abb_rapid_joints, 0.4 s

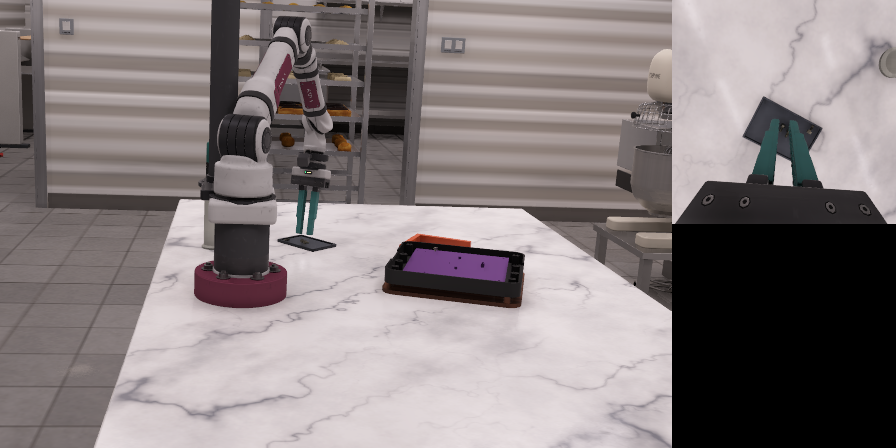R joints -68 47 92 -15 61 -14, 143 369 39, -9 -19 -98, -90 43 0, 14. Camera -8 -1574 498, 11 97 -22, 99 -10 5
MoveAbsJ [-68.3,47.4,92.2,-15.2,61.3,-13.6], vmax, fine, tool0;
g_MoveTo 14.2;

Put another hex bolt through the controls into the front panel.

MoveAbsJ [-68.3,48.0,92.4,-14.8,60.2,-13.2], vmax, fine, tool0;
